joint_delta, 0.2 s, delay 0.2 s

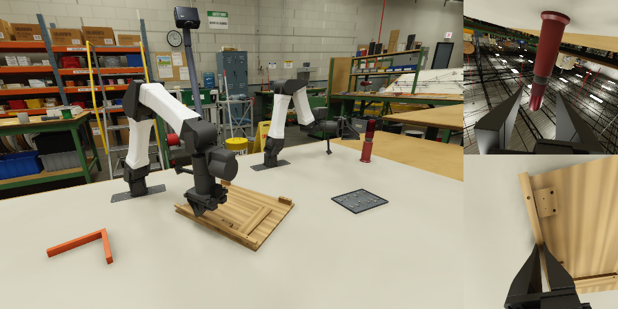R joints 31 25 93 61 90 0, 345 -129 794, -1 0 -100, -51 86 0, 10. L joints -89 10 148 -68 41 0, 195 697 878, 76 64 0, -64 76 -1, 62. Camera 891 -222 1161, -88 34 -33, 38 93 -5

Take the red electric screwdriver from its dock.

R497503508487502493495 L513515486500514502500
